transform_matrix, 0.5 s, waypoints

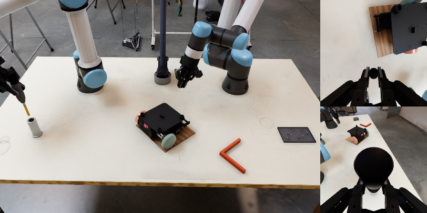R 453 -596 272, 20 76 -62, 97 -26 0, 33. L 258 100 169, 12 -26 -96, 46 -84 29, 19. Camera 1334 13 937, -76 -2 -65, -2 100 0
right matrix: 0.163 0.967 0.197 0.453 0.603 -0.256 0.756 -0.596 0.781 -0.004 -0.624 0.272; gripper: 0.033
left matrix: 0.878 0.464 0.115 0.258 0.477 -0.839 -0.263 0.100 -0.025 0.286 -0.958 0.169; gripper: 0.019

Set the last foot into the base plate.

right matrix: 0.163 0.967 0.198 0.453 0.603 -0.256 0.755 -0.596 0.781 -0.004 -0.625 0.273; gripper: 0.023
left matrix: 0.860 0.113 0.498 0.279 0.280 -0.920 -0.275 0.069 0.427 0.376 -0.822 0.182; gripper: 0.000
